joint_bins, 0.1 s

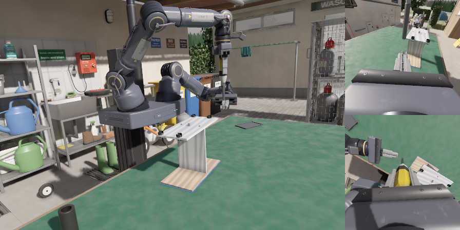R joints -16 50 42 70 -43 88 19, 472 59 382, 0 0 -100, 64 -77 0, 33. L joints 77 103 81 113 119 -39 -61, 459 95 209, 34 -92 -20, -94 -35 0, 2. Torso joints 595. Base. Camera 929 -908 436, -61 76 -23, 79 61 -7

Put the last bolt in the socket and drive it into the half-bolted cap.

128 128 128 128 128 128 128 0 124 126 128 129 126 131 132 0 128 128 128 128
